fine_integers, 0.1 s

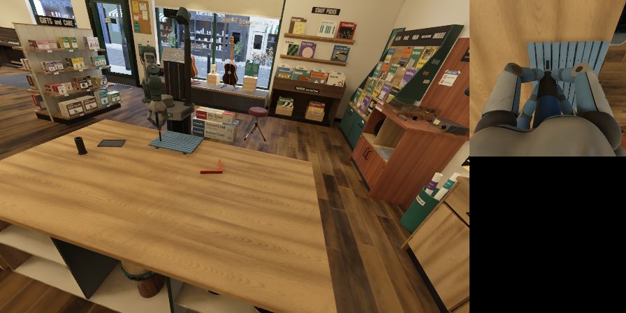R 493 214 162, -1 -1 -100, -72 70 0, 25, tips 0 -23 156, 23 0 155, 0 22 156, -21 0 156. Base. Camera 1580 959 695, -84 -16 -51, -24 96 10
49275,21423,16192,12177,-28785,144,2526,0,-2264,15580,2253,0,15523,0,2161,15621,-2143,0,15619,0,0,0

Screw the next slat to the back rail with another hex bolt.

49263,21425,15800,12171,-28762,130,1050,0,-576,14690,-647,-400,13624,100,-136,14329,356,-400,14120,4,0,0
